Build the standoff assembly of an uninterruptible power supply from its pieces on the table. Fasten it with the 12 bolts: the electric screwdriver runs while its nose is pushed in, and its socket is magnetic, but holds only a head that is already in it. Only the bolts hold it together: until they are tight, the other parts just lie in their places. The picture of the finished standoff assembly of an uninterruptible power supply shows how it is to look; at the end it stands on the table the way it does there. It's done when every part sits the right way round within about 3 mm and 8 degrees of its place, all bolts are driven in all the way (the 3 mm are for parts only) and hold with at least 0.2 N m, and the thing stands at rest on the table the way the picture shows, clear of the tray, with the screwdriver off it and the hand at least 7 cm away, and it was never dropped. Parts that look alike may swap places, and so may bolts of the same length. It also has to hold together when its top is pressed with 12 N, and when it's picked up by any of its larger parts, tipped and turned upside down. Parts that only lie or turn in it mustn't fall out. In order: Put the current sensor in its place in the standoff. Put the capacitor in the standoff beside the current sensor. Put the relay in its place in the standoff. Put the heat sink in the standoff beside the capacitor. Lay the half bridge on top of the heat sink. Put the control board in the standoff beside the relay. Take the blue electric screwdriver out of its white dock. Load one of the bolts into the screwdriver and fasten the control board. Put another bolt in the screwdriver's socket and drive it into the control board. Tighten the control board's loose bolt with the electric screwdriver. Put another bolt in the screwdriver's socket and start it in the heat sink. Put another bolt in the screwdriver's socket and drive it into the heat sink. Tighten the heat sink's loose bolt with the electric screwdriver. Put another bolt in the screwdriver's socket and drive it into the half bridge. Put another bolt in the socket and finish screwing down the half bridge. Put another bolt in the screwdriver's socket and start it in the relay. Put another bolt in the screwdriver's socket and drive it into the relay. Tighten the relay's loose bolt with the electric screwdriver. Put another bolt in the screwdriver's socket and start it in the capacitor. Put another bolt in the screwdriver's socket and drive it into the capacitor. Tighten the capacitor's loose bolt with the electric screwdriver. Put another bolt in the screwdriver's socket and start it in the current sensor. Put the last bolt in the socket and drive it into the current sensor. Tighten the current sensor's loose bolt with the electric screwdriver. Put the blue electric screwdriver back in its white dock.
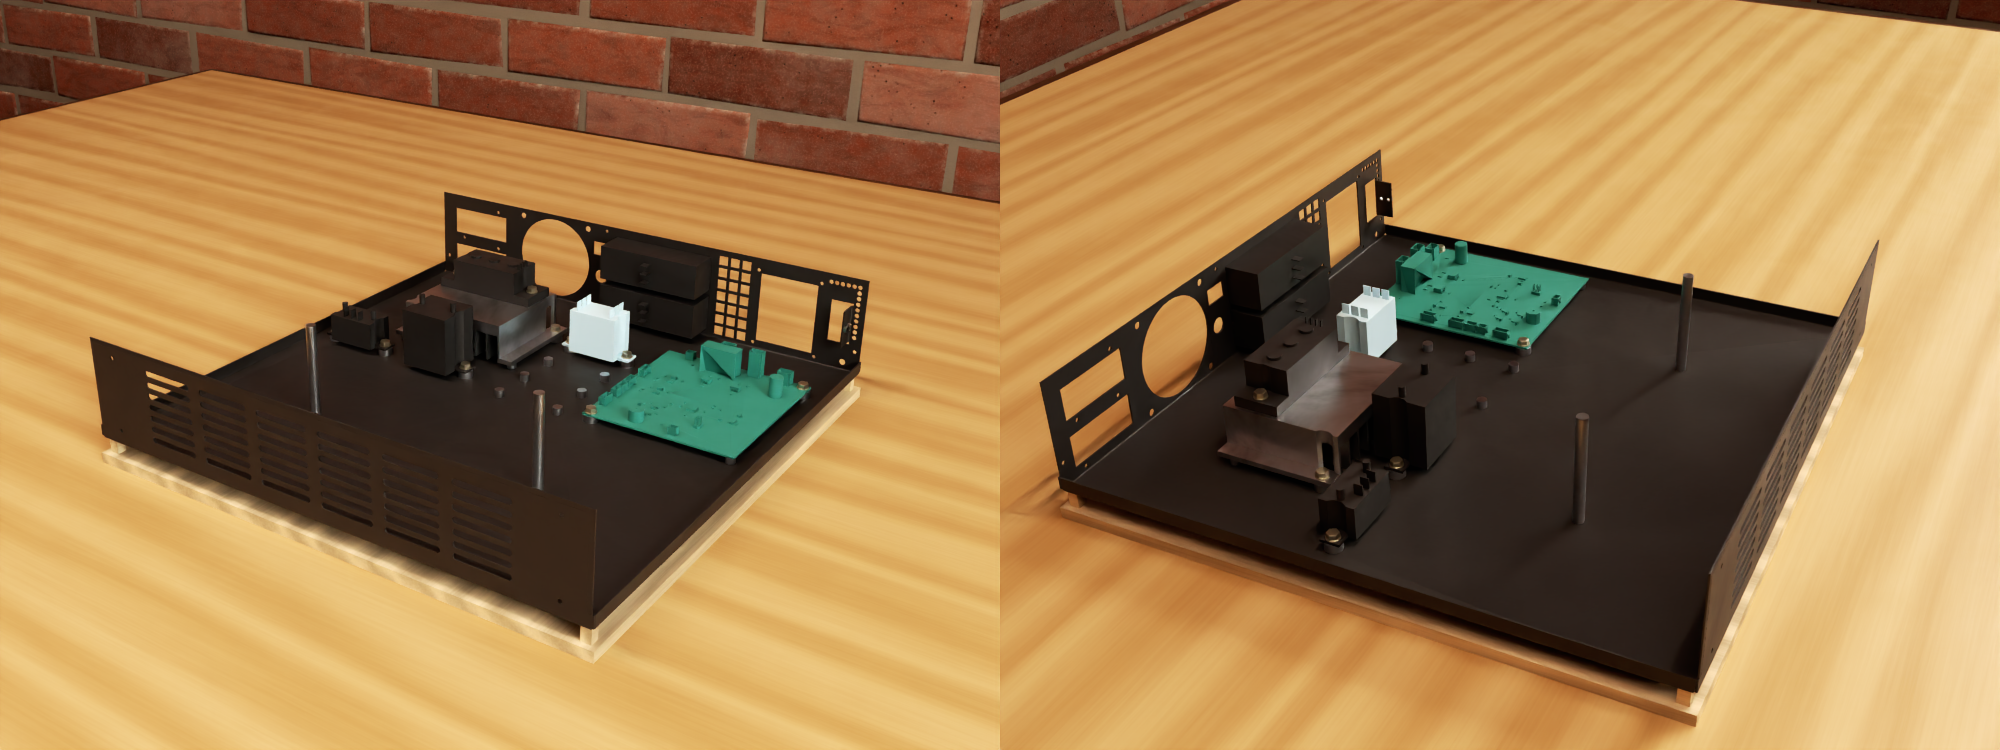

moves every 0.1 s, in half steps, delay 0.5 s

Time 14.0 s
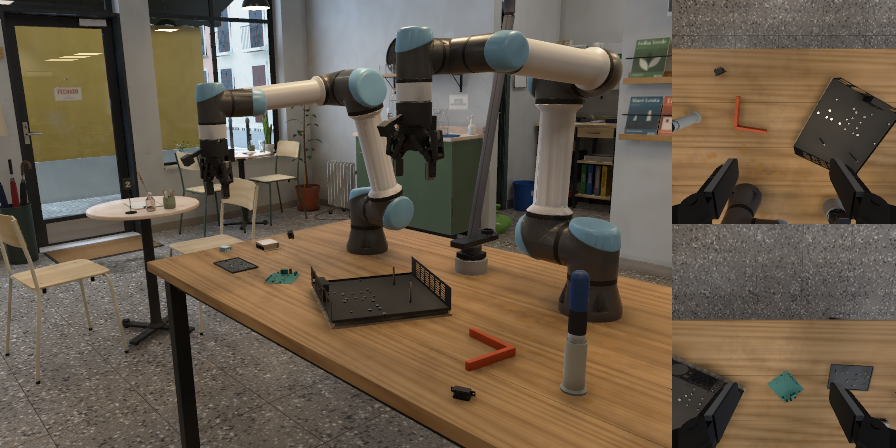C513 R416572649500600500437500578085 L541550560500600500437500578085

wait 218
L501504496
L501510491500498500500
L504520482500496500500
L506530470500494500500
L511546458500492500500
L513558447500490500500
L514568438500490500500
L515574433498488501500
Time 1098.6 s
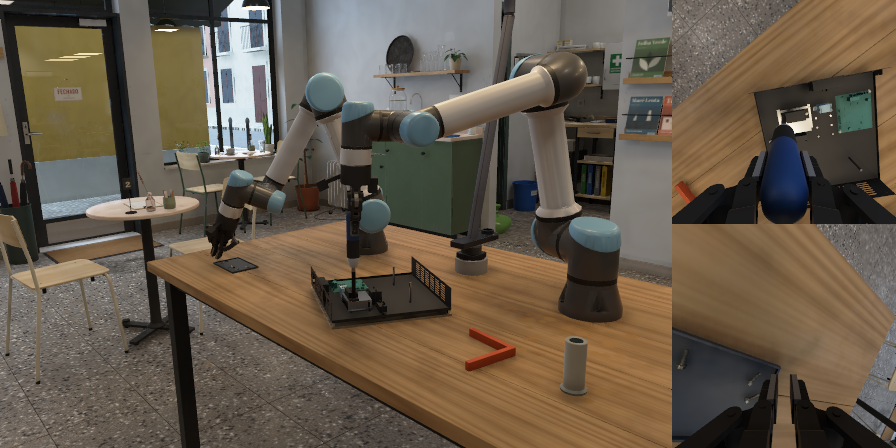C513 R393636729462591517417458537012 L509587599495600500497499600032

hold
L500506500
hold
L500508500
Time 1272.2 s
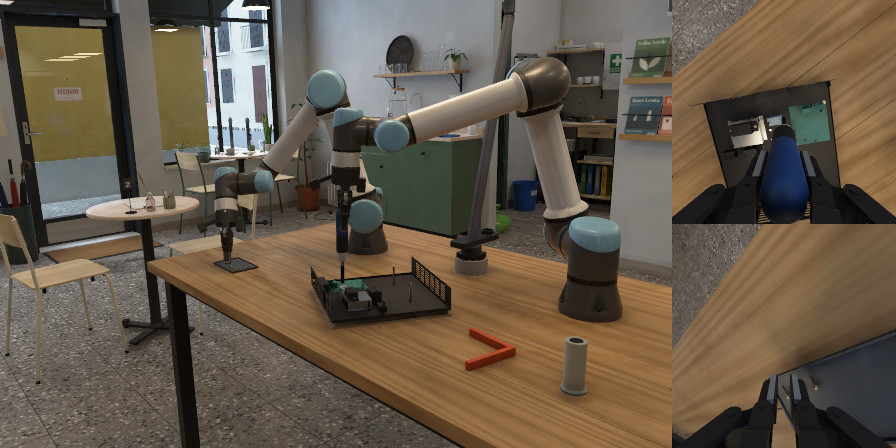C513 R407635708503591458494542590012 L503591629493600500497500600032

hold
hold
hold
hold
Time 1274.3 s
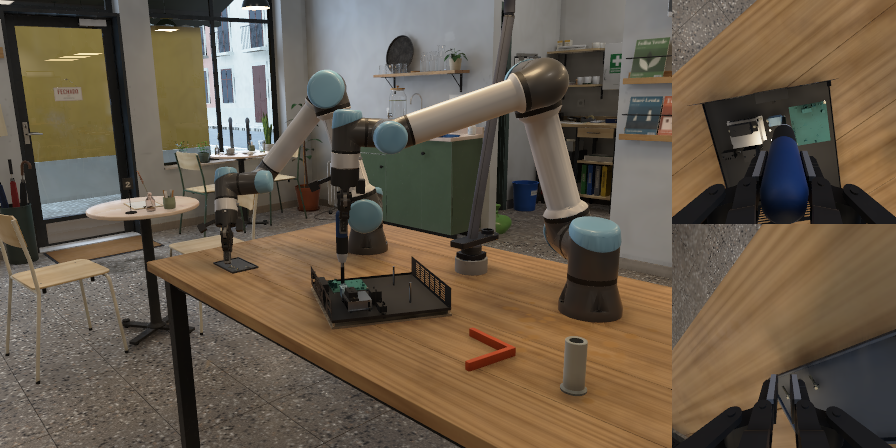C513 R407635708503591458494542590012 L502592629494600500497500600032

L500500500
L501500497
hold
hold
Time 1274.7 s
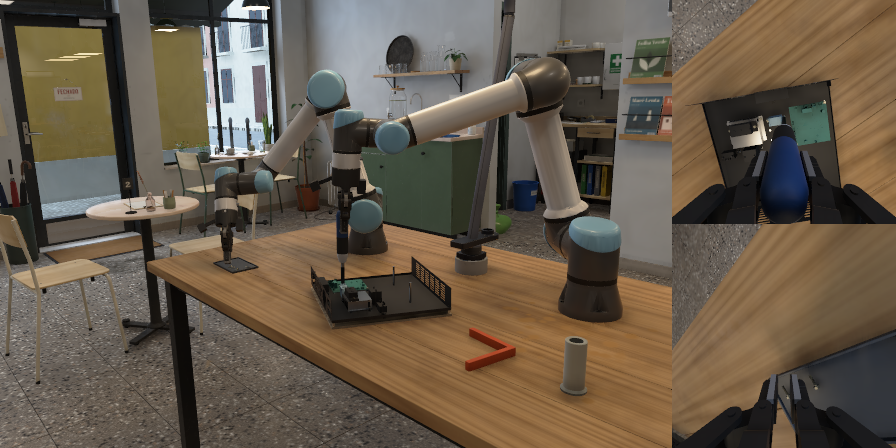C513 R407635708503591458494542590012 L503592629493600500497500600032

hold
hold
hold
hold
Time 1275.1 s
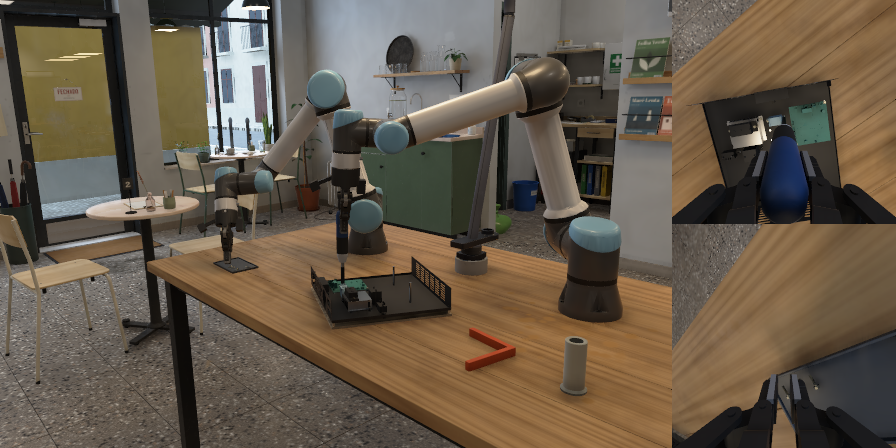C513 R407635708503591458494542590012 L503592629493600500497500600032

hold
hold
hold
hold
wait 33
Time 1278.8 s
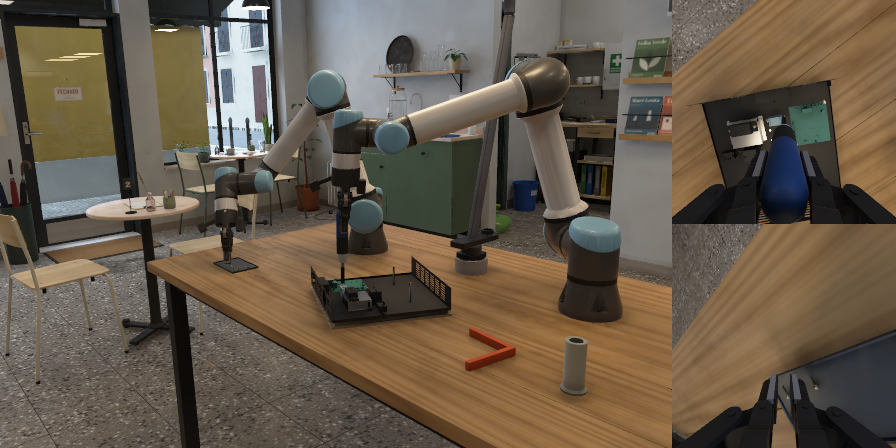C513 R407635708503591458494542590012 L503592629493600500497499600032

hold
hold
hold
hold
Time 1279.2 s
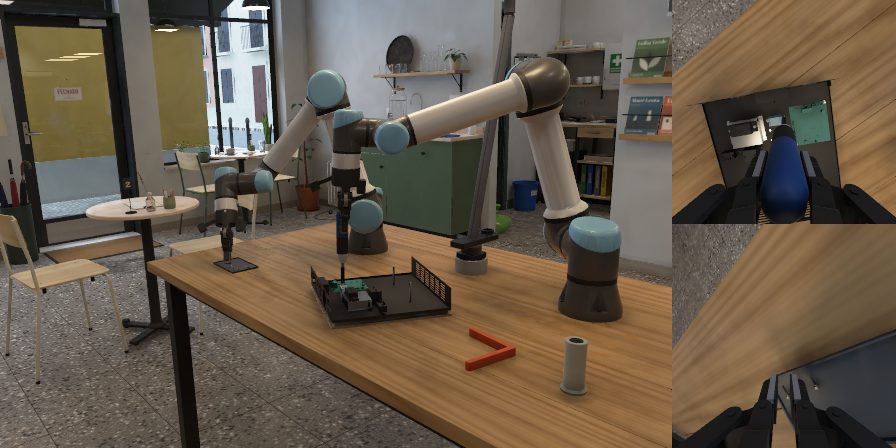C513 R407635708503591458494542590012 L503592629493600500497499600032

hold
hold
hold
hold
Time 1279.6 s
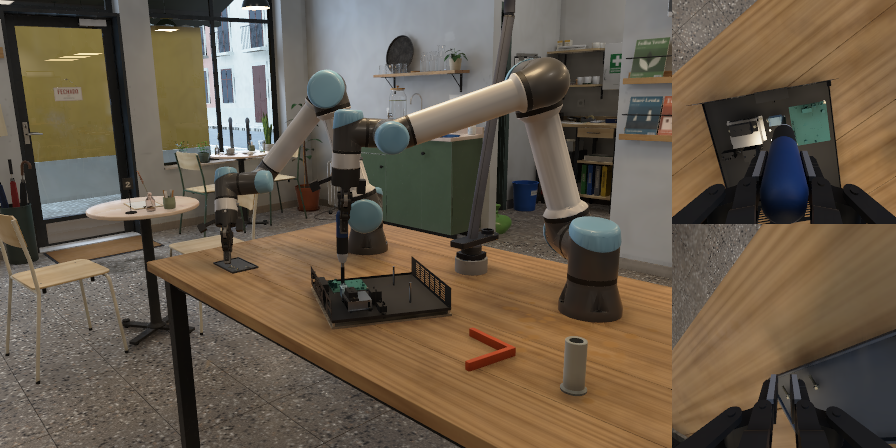C513 R407635708503591458494542590012 L503592629493600500497499600032

hold
hold
hold
hold
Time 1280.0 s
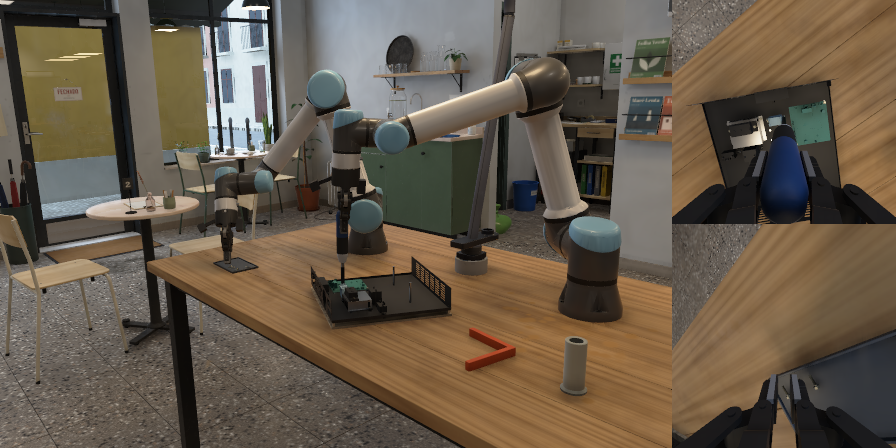C513 R407635708503591458494542590012 L503592629493600500497499600032

hold
hold
hold
hold
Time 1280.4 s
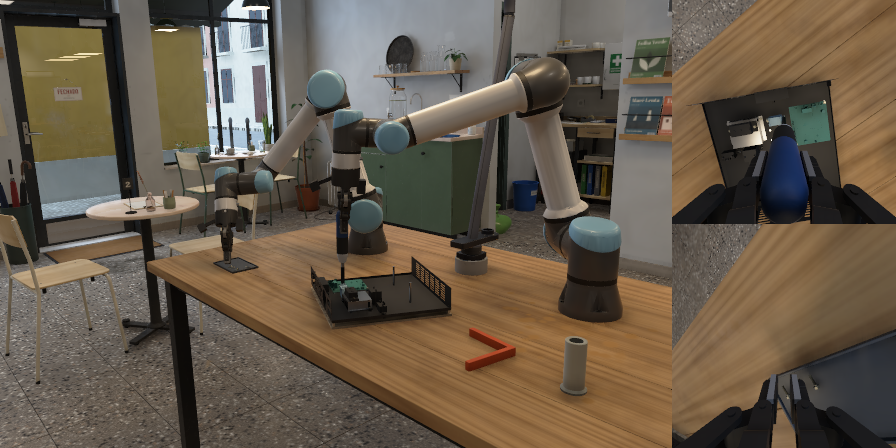C513 R407635708503591458494542590012 L503592629493600500497499600032

hold
hold
hold
hold
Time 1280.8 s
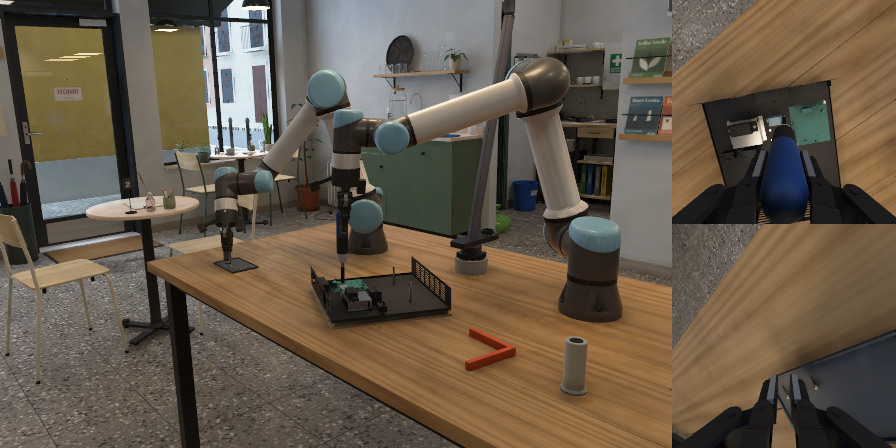C513 R407635708503591458494542590012 L503592629493600500497499600032

hold
hold
hold
hold
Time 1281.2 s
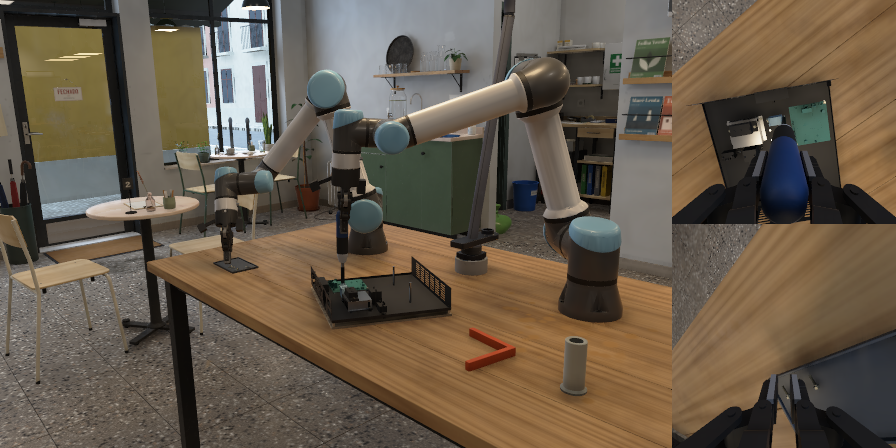C513 R407635708503591458494542590012 L503592629493600500497499600032

hold
hold
hold
hold
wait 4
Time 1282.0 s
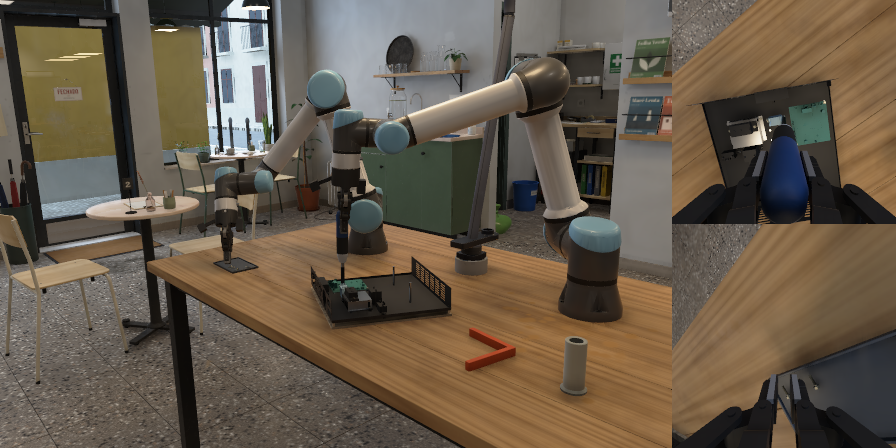C513 R407635708503591458494542590012 L503592629493600500497499600032

hold
hold
hold
hold
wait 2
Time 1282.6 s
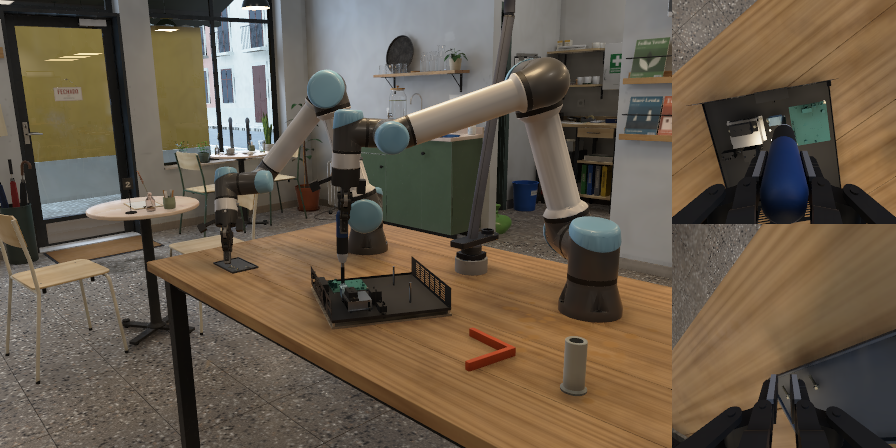C513 R407635708503591458494542590012 L503592629493600500497499600032

hold
hold
hold
hold
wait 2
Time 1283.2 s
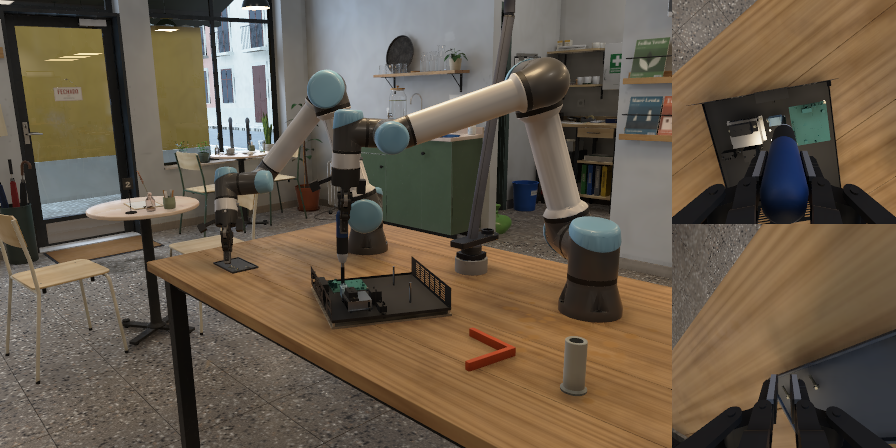C513 R407635708503591458494542590012 L503592629493600500497499600032

hold
hold
hold
hold
hold
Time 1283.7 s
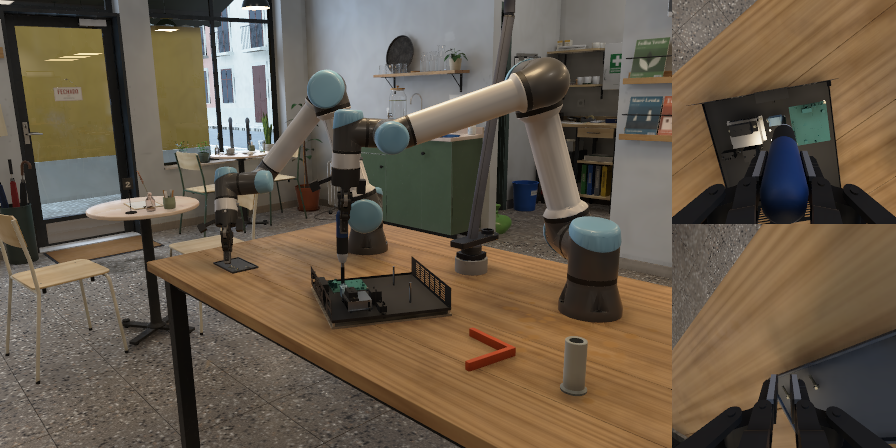C513 R407635708503591458494542590012 L503592629493600500497499600032

hold
hold
hold
hold
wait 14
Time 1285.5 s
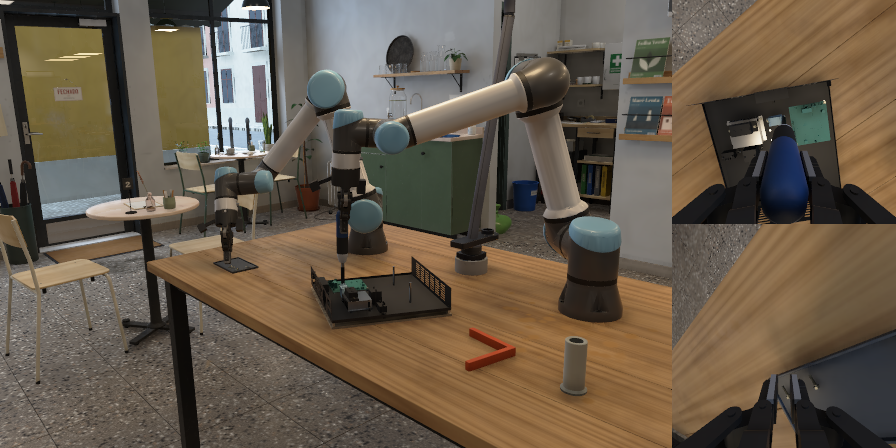C513 R407635708503591458494542590012 L503592629493600500497499600032

hold
hold
hold
hold
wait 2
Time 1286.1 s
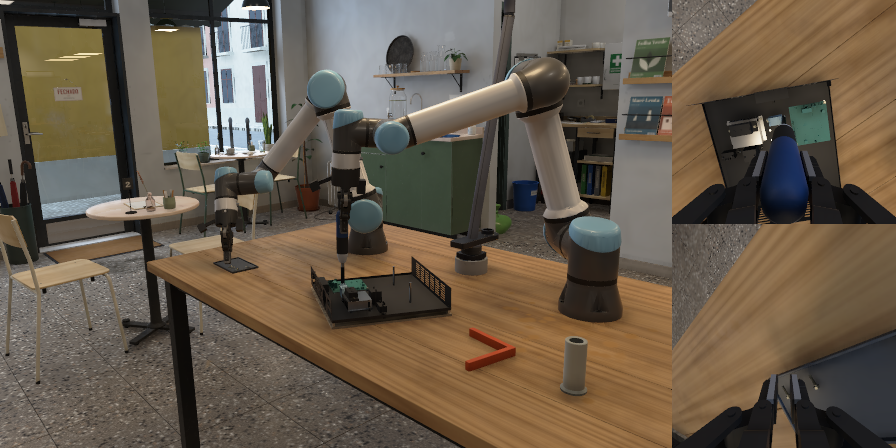C513 R407635708503591458494542590012 L503592629493600500497499600032

hold
hold
hold
hold
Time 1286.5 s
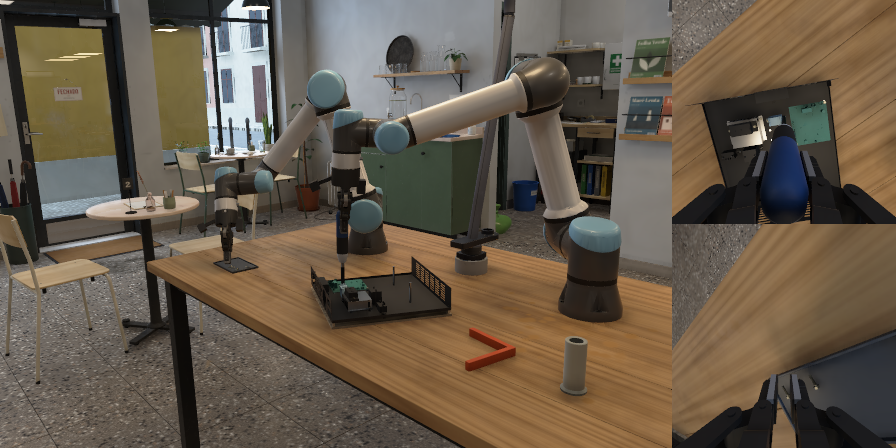C513 R407635708503591458494542590012 L503592629493600500497499600032

hold
hold
hold
hold
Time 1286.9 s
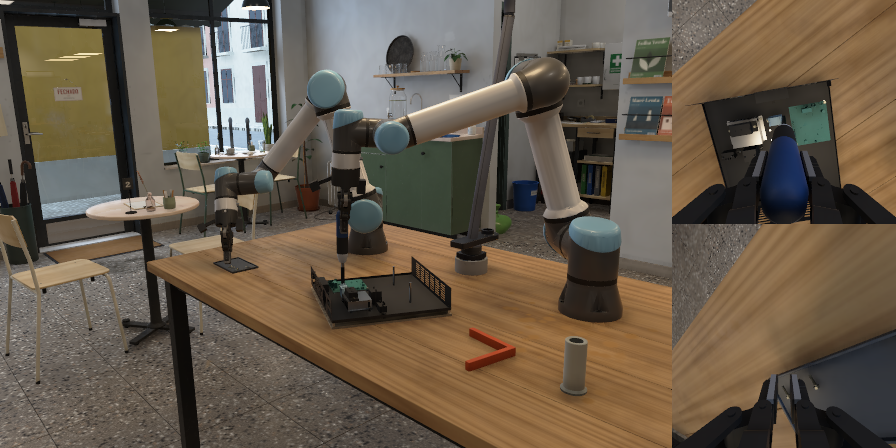C513 R407635708503591458494542590012 L503592629493600500497499600032

hold
hold
hold
hold
hold
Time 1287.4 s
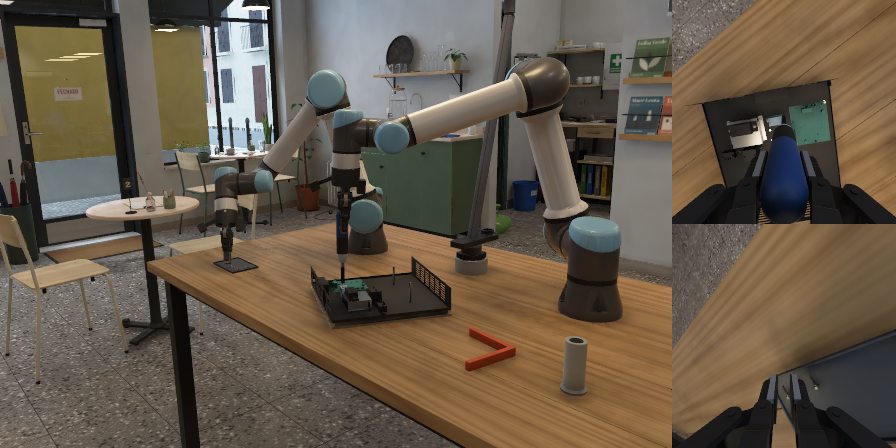C513 R407635708503591458494542590012 L503592629493600500497499600032

hold
hold
hold
hold
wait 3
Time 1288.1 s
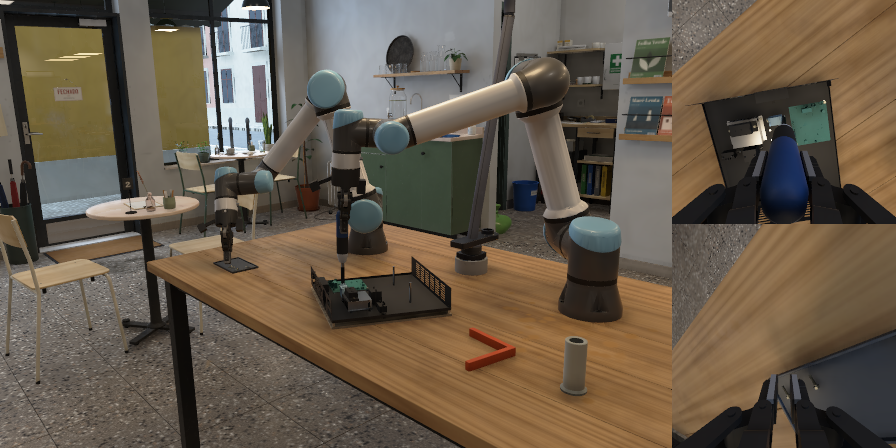C513 R407635708503591458494542590012 L503592629493600500497499600032

hold
L500502500
L500506500
L500508500
L500510500
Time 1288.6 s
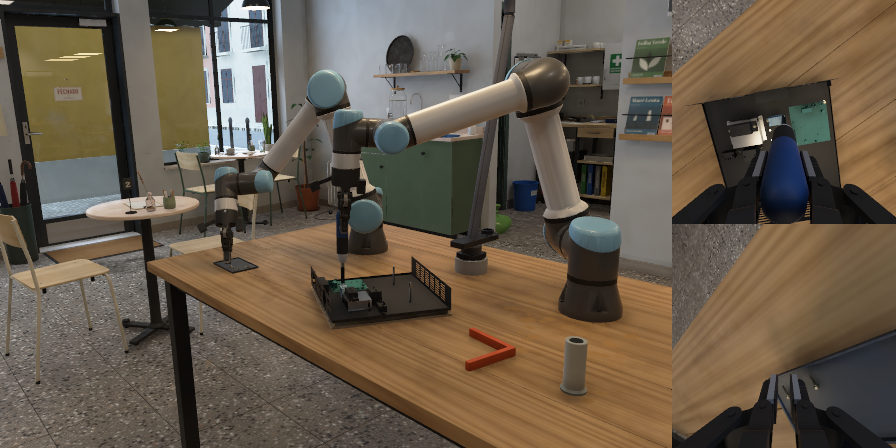C513 R407635708503591458494542590012 L503592629493600500497499600032

hold
L500508500
hold
L500508500
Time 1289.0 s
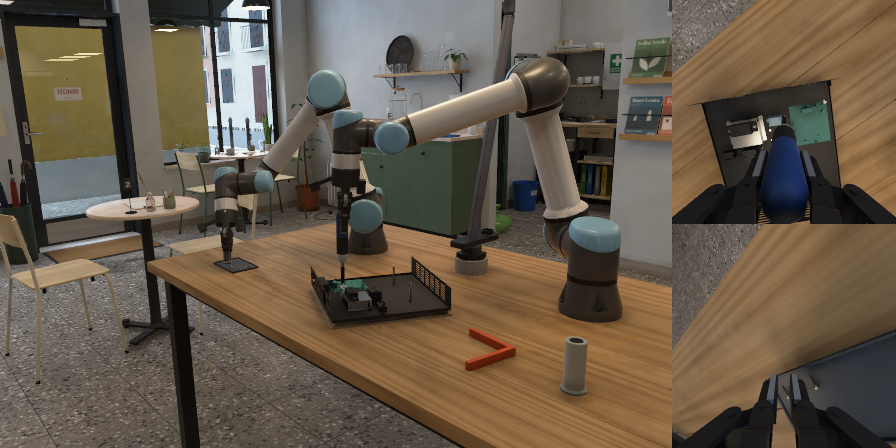C513 R407635708503591458494542590012 L503593629493600500497499600032

hold
L500508500
hold
L500508500
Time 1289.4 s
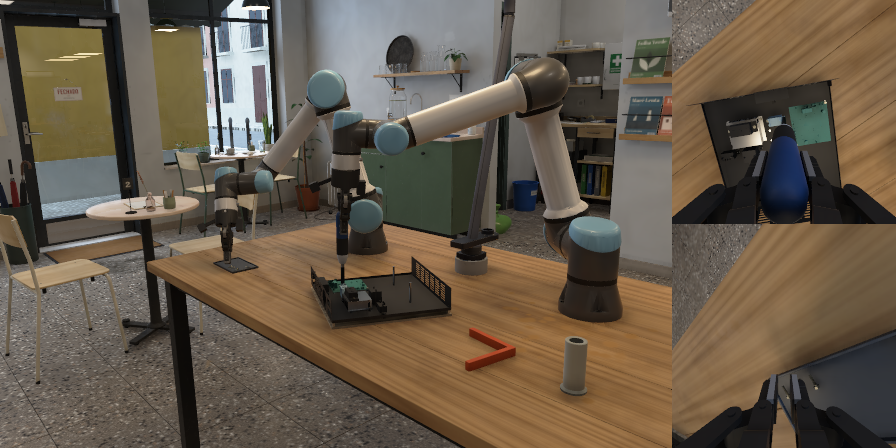C513 R407635708503591458494542590012 L503593629493600500497500600032

hold
hold
hold
L500508500
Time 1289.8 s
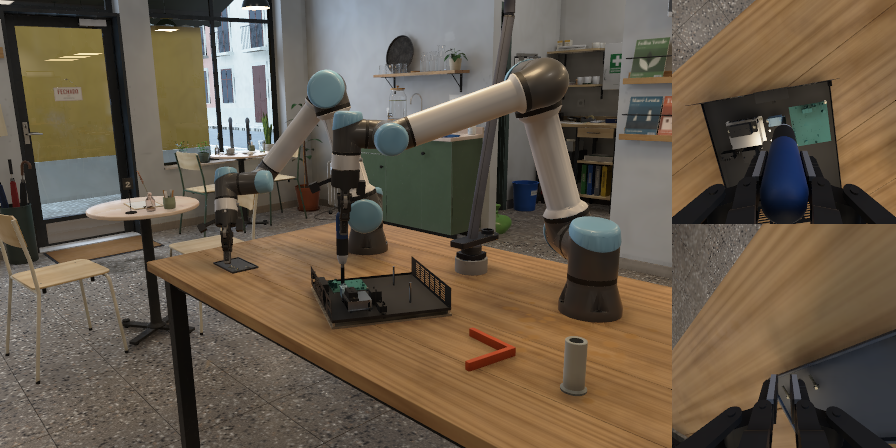C513 R407635708503591458494542590012 L503593629493600500497500600032

hold
hold
hold
L500508500
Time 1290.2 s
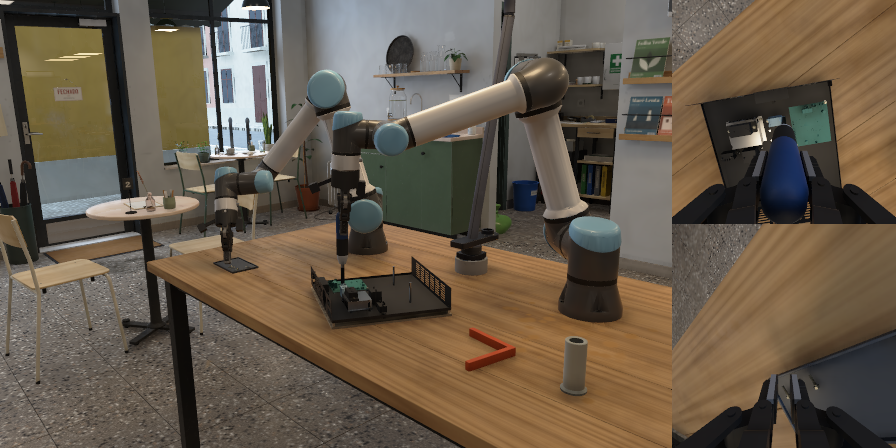C513 R407635708503591458494542590012 L503593629493600500497500600032

hold
hold
hold
hold
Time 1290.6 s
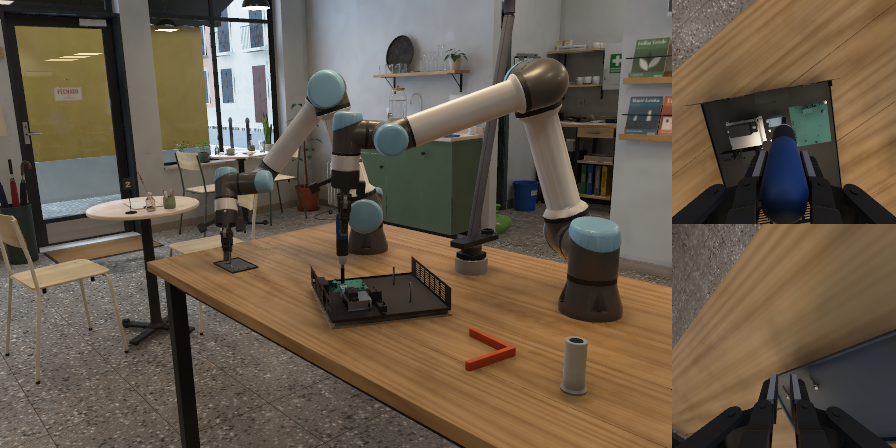C513 R407635708503591458494542590012 L503593629493600500497500600032

hold
hold
hold
hold
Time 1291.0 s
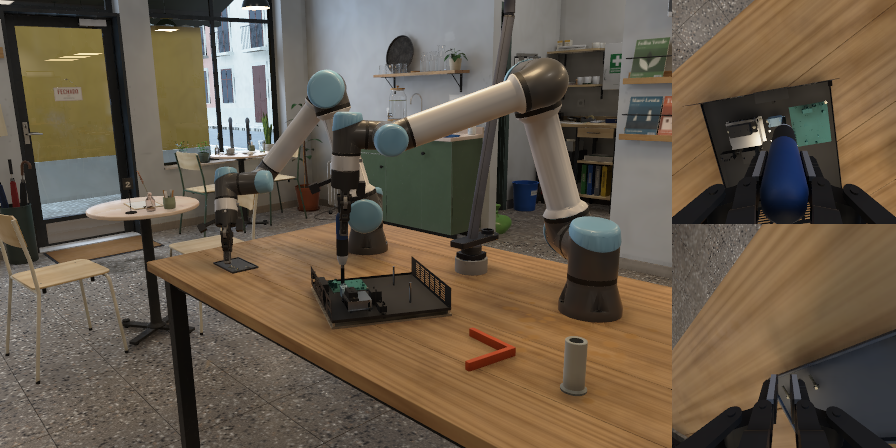C513 R407635708503591458494542590012 L503594629493600500497500600032

hold
hold
hold
hold
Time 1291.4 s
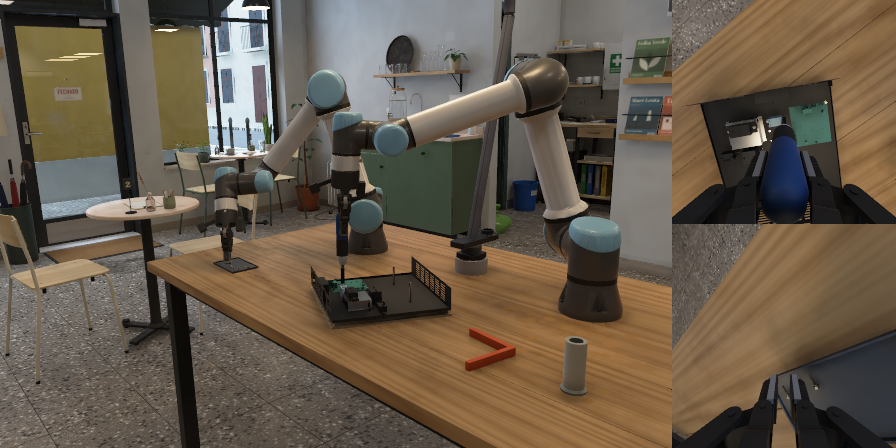C513 R407635708503591458494542590012 L503594629493600500497500600032

hold
hold
hold
hold
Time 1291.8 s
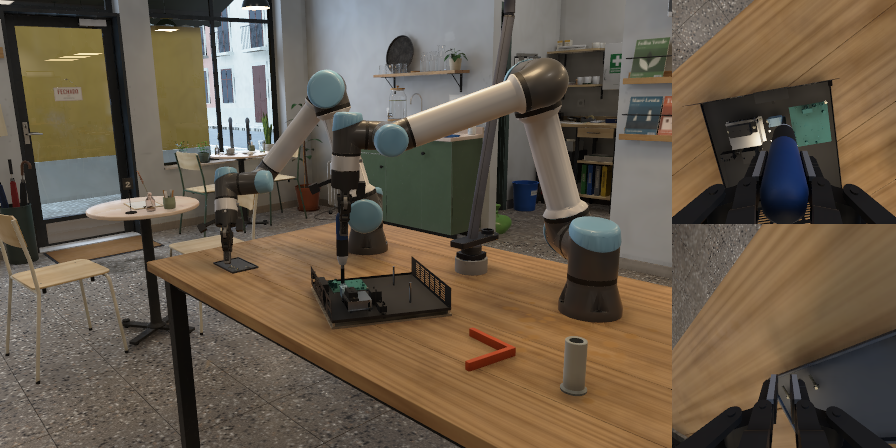C513 R407635708503591458494542590012 L503594629493600500497500600032

hold
hold
hold
hold
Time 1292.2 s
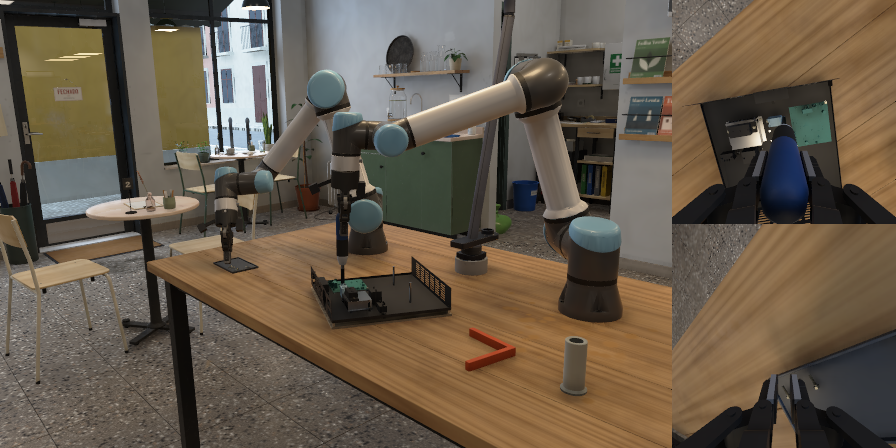C513 R407635708503591458494542590012 L503594629493600500497500600032

hold
hold
hold
hold
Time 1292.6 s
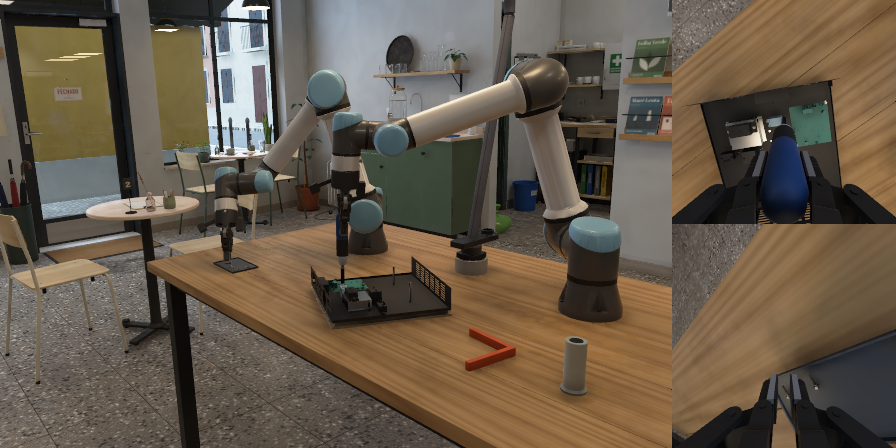C513 R407635708503591458494542590012 L503594629493600500497500600032

hold
hold
hold
hold
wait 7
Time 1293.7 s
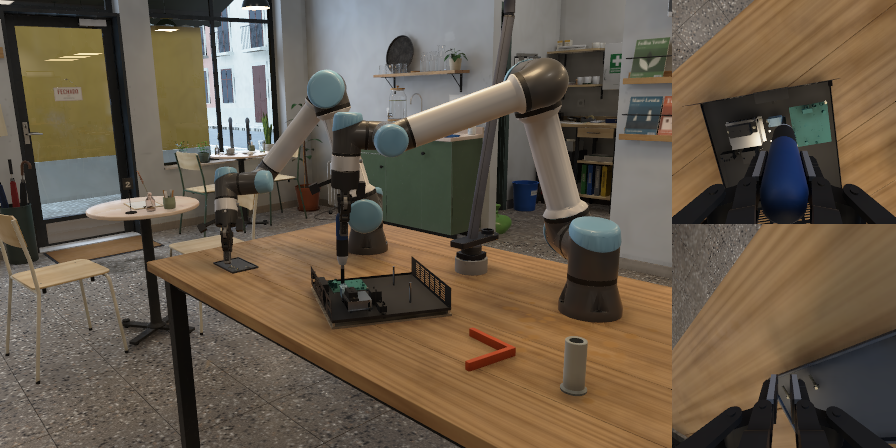C513 R407635708503591458494542590012 L503594629493600500497500600032

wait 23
L500506500
L500508500
hold
hold
hold
hold
hold
hold
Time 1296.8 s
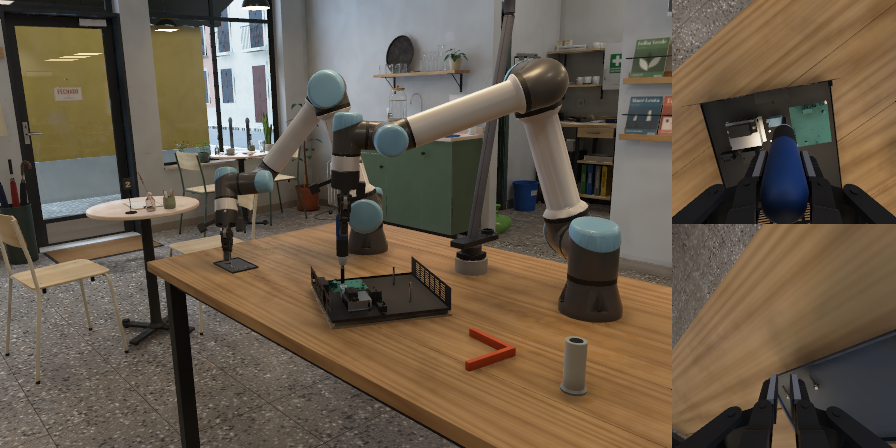C513 R407635708503591458494542590012 L503594629493600500497500600032

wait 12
L502508499
hold
L500508500
hold
hold
hold
hold
hold
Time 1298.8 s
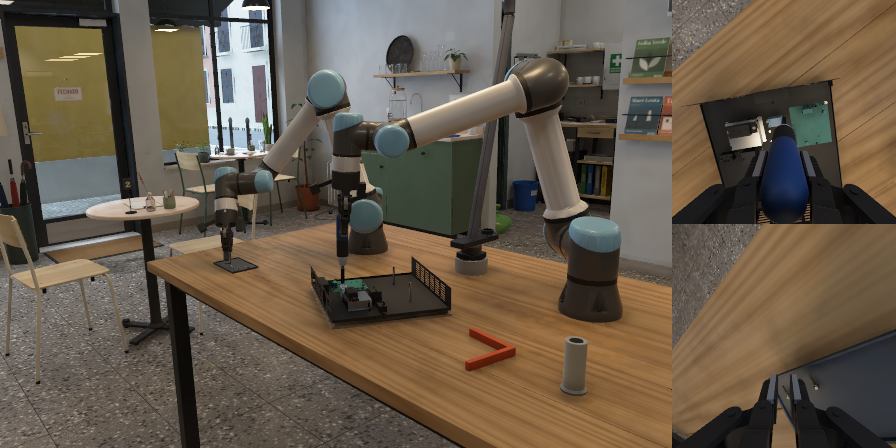C513 R407635708503591458494542590012 L503594629493600500497499600032

hold
hold
hold
hold
hold
hold
hold
hold
hold
hold
hold
hold
L500510500
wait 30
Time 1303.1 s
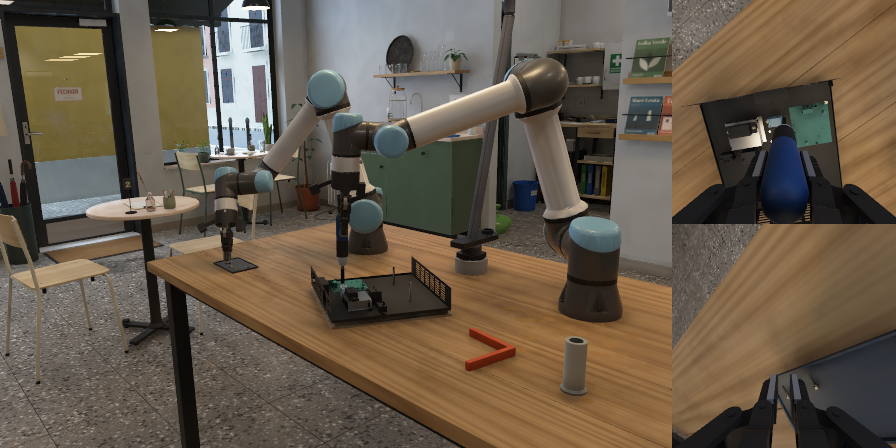C513 R407635708503591458494542590012 L503594629493600500497500600032

hold
hold
hold
hold
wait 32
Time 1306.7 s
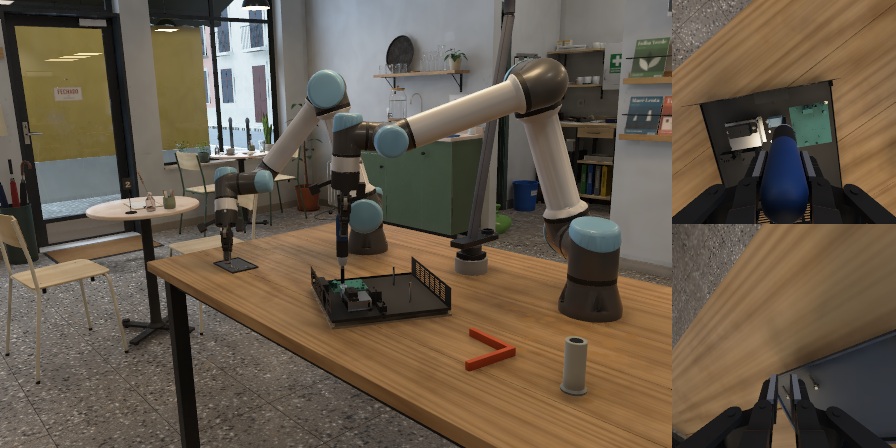C513 R407635708503591458494542590012 L503594629493600500497500600032

hold
hold
hold
hold
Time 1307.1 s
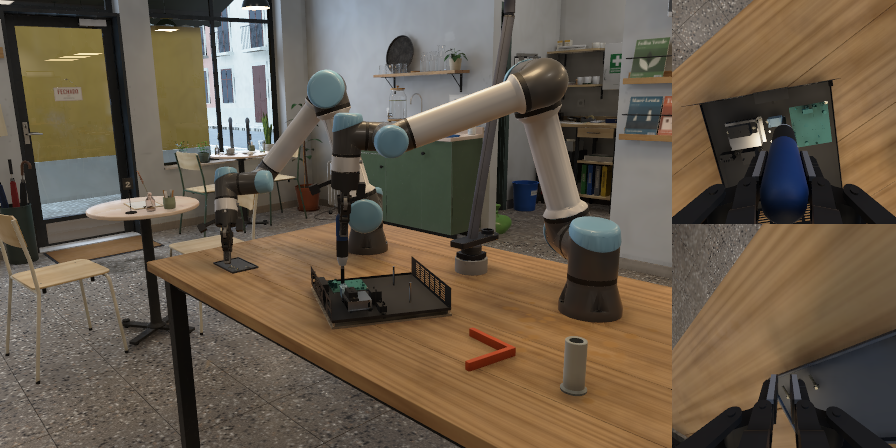C513 R407635708503591458494542590012 L503594629493600500497500600032

hold
hold
hold
hold
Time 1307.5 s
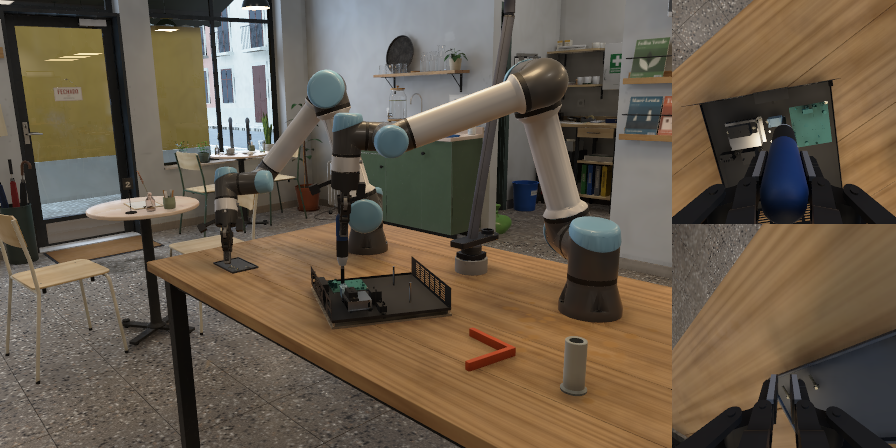C513 R407635708503591458494542590012 L503594629493600500497500600032

hold
hold
hold
hold
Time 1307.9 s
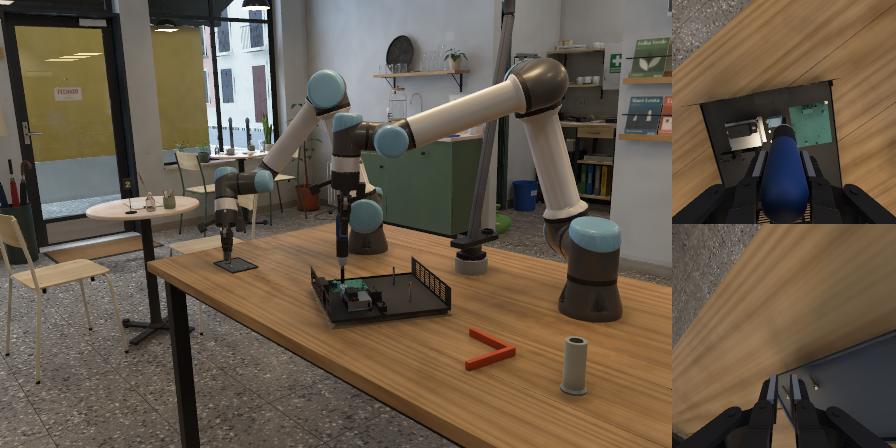C513 R407635708503591458494542590012 L503594629493600500497500600032

hold
hold
hold
hold
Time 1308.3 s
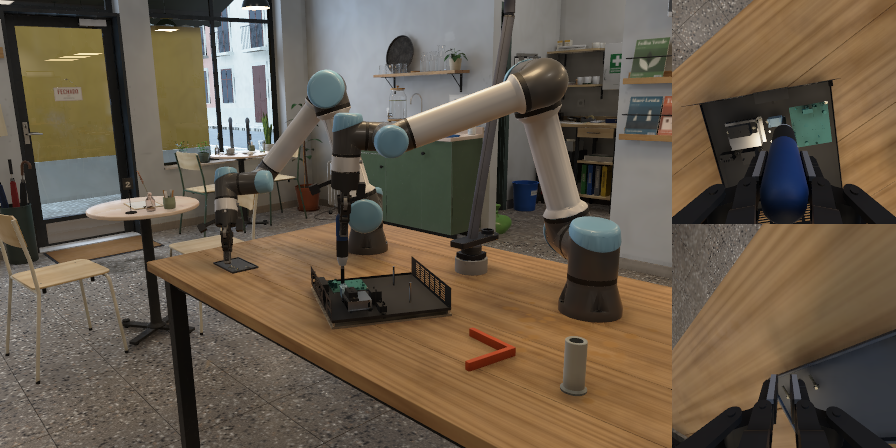C513 R407635708503591458494542590012 L503594629493600500497500600032

hold
hold
hold
hold
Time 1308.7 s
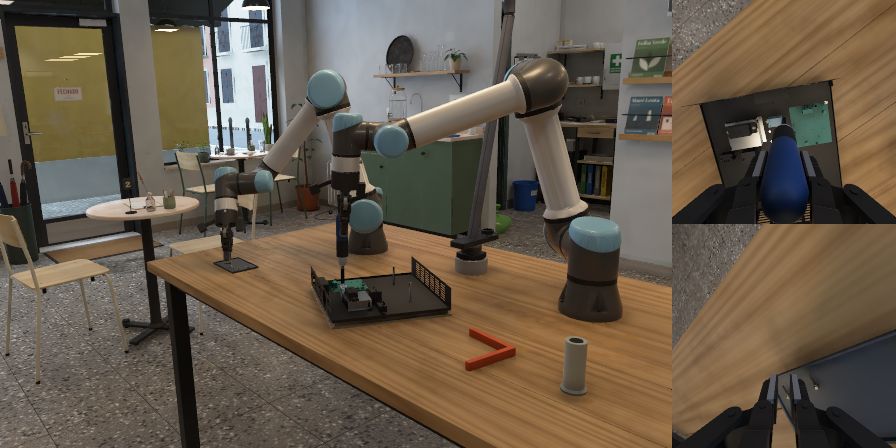C513 R407635708503591458494542590012 L503594629493600500497500600032

hold
hold
hold
hold
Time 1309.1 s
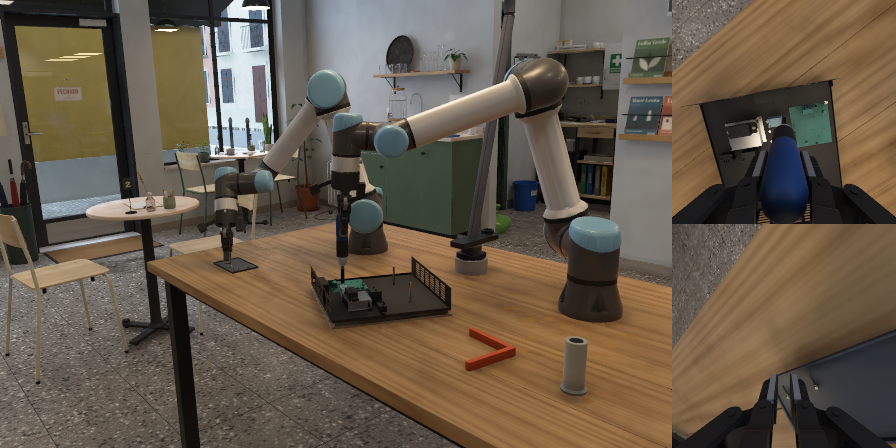C513 R407635708503591458494542590012 L503594629493600500497500600032

hold
hold
hold
hold
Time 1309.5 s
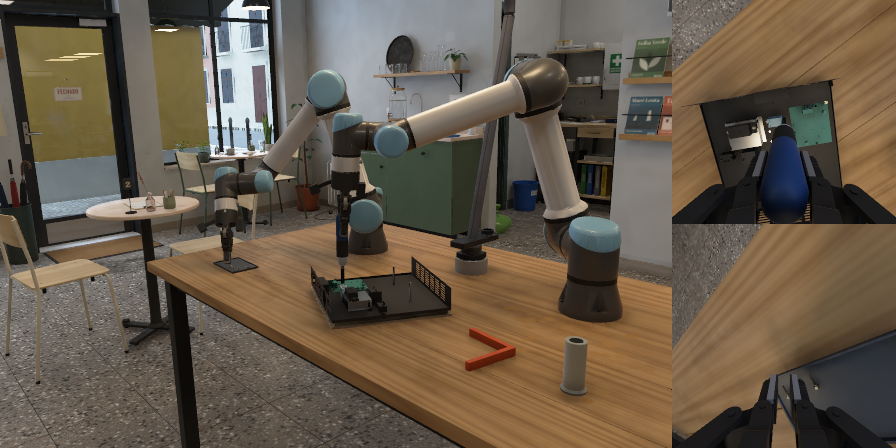C513 R407635708503591458494542590012 L503594629493600500497500600032

hold
hold
hold
hold
